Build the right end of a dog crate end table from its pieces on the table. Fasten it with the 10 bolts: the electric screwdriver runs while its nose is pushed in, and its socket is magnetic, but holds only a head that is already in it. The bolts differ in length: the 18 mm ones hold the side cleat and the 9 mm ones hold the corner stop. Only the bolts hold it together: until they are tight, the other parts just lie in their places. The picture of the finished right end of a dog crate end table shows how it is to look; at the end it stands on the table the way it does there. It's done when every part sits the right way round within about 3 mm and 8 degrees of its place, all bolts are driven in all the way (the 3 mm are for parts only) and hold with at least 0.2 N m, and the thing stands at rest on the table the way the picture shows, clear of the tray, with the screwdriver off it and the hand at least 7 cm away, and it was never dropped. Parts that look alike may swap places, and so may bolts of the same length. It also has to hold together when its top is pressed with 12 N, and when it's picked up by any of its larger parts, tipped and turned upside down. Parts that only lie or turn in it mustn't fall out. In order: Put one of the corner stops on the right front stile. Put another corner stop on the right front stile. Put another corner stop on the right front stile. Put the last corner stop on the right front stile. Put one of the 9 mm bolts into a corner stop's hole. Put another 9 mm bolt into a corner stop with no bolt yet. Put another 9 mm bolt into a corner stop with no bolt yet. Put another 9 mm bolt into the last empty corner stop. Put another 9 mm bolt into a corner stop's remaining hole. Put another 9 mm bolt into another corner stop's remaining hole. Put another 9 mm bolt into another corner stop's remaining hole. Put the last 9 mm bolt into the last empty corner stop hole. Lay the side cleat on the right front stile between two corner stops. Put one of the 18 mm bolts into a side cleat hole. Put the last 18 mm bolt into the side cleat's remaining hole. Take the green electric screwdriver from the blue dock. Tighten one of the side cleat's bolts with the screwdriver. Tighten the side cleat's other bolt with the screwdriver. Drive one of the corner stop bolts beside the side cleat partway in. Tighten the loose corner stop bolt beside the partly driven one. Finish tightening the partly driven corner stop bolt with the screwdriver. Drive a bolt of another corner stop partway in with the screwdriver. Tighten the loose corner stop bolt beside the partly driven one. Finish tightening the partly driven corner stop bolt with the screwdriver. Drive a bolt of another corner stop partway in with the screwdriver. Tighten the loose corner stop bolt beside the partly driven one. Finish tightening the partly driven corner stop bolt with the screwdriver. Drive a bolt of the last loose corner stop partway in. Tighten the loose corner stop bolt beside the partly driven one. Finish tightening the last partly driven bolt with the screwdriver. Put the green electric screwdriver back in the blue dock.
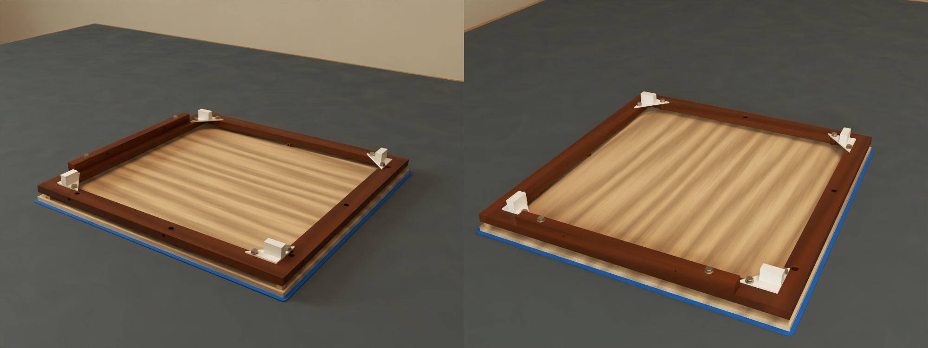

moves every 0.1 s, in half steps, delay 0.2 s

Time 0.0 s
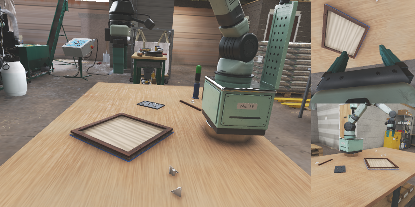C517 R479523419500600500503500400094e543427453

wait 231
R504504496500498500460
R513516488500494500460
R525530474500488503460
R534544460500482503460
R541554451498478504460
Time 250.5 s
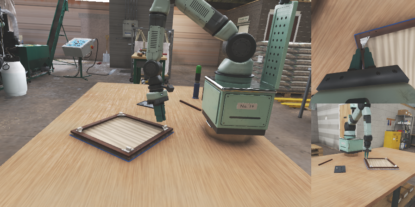C517 R516585472521596484439500421013e517448489

hold
hold
hold
hold
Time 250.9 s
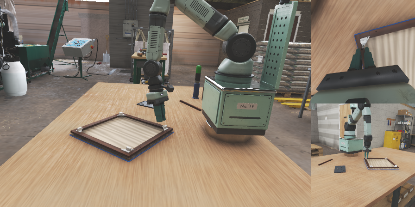C517 R516585472521596484439500421013e517448489

hold
hold
hold
hold
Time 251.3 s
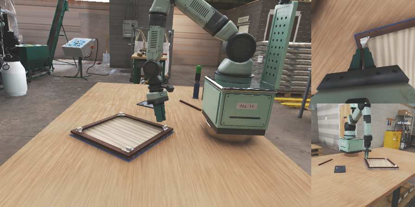C517 R516585472521596484439500421013e517448489

hold
hold
hold
hold
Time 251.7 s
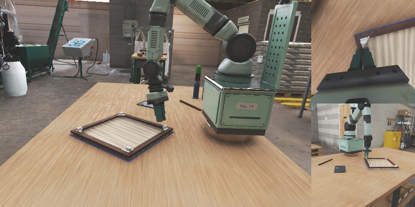C517 R516585472521596484439500421013e517448489

hold
hold
hold
hold
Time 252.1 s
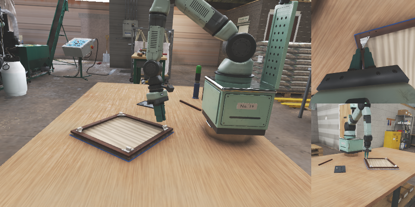C517 R516585472521596484439500421013e517448489

hold
hold
hold
hold
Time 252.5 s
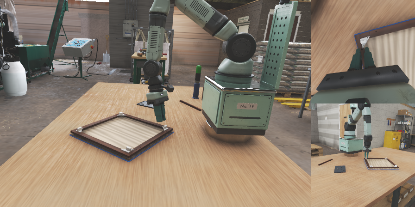C517 R516585472521596484439500421013e517448489

hold
hold
hold
hold
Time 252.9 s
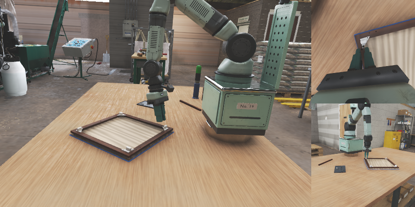C517 R516585472521596484439500421013e517448489

hold
hold
hold
hold
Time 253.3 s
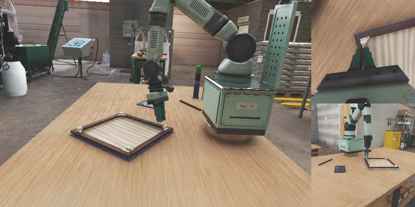C517 R516585472521596484439500421013e517448489

hold
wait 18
R500496503501502501500
R497486514503504503500
R492484529507508507500
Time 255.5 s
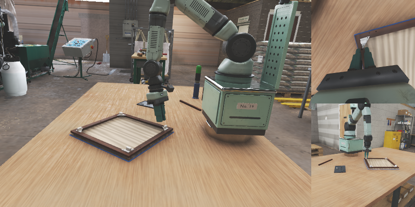C517 R516585472521597484439500421013e517448489

R490492551512514516500
R486498567518518519500
R485500574521520519500
R482500577522522521500
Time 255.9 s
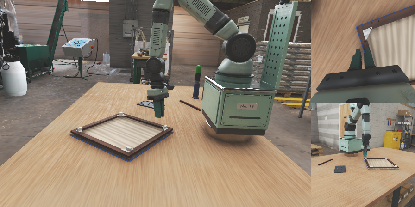C517 R514582481511599490433500426013e520444490

R483498581523522522500
R483496581523522519500
R484496580525522518500
R486498582526522516500
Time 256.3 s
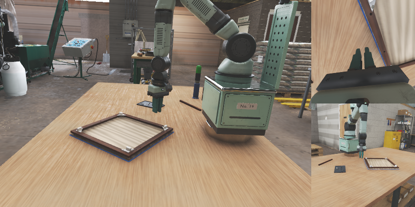C517 R511582498496600505422500438013e521442491

R487496580528520515500
R487494580528520515500
R487494580526522514500
R487496583528522512500
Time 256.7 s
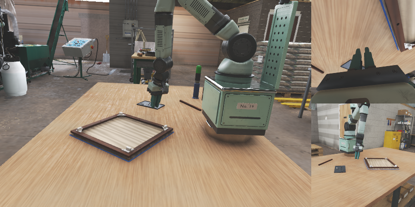C517 R507581516486596526413501451013e519444488

R487496583529522511500
R487494583529522511500
R489494582531520510500
R490494580531522507500
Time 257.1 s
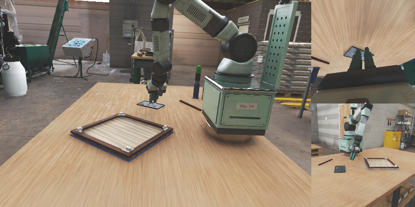C517 R504580534484587548406501467013e515450483

R490494577530522505500
R490494580530522505500
R493492578531522504500
R496496575530520502500
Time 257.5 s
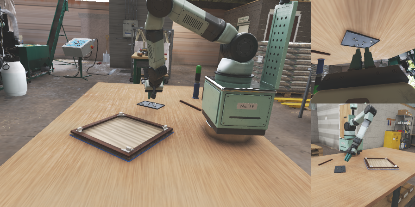C517 R502579552489573568401501483013e508462475

R496504569528518501500e478626436
R495516554523516501500
R495534530514510500500
R498538513
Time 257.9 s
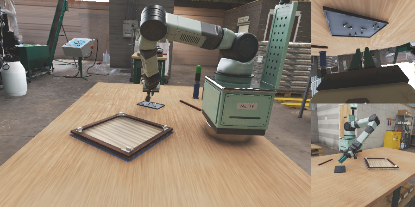C517 R501578568499557582400501498013e503483464

R501522504
hold
hold
hold
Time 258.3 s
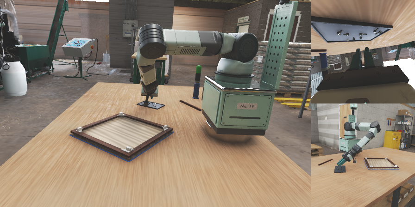C517 R501584571501554584400501501013e502500458

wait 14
R500504500
R499520501
R499536501
R500536500
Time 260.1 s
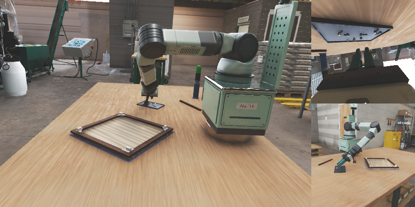C517 R501584570501554584400501501013e502500459

R500530500
R500518500
hold
R500500500
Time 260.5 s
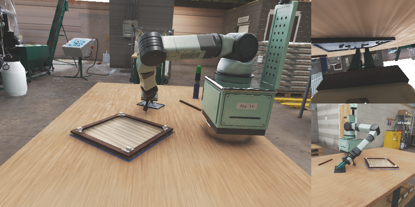C517 R501592571501554584400501501013e502508458

hold
hold
R500500500500498500487
hold
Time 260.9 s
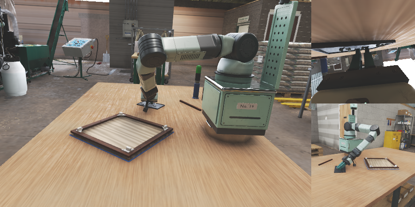C517 R501592571501554584400501501013e502508458

hold
hold
hold
hold
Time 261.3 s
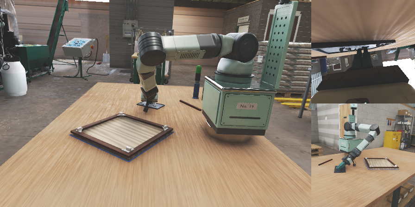C517 R501592571501554584400501500006e502507459

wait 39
R500498500
R499482499
R499464499
R498460489499496501500
R497464476497492500500
R490476454497482500500
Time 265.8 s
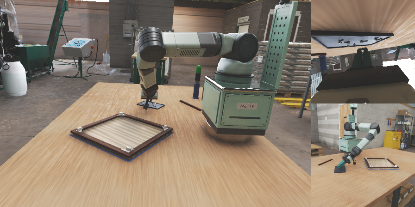C517 R500587570500554584400501499006e502503459

R484488433496474498500
R477492417494468500500
R476494410493464498500
R478496403493464498500
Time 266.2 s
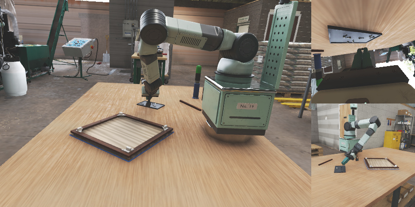C517 R498582559488556582401501484006e503487460

R479496399492464497500
R479496399490464495500
R479496399487466495500
R480496396488468492500
